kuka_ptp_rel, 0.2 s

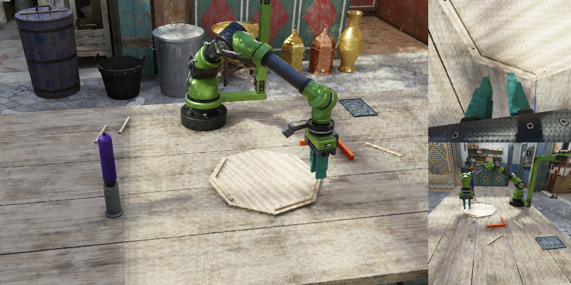R joints -6 53 36 67 -50 77 -74, 494 249 837, 2 7 -100, -100 -5 -3, 26. Camera 1481 -205 1527, -86 14 -50, 16 99 1

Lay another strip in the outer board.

PTP_REL {A1 -3.70, A2 -2.38, A3 -0.05, A4 3.27, A5 2.08, A6 -4.01, A7 12.93}
